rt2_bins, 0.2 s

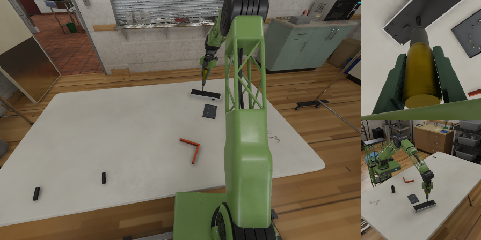R 977 43 187, -10 10 -99, -62 -78 -2, 34. Base. Head 2 48. Camera 19 197 747, 67 2 -74, 3 -100 0

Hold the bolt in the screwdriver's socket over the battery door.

0 128 128 128 128 128 128 195 128 128 128 128 128
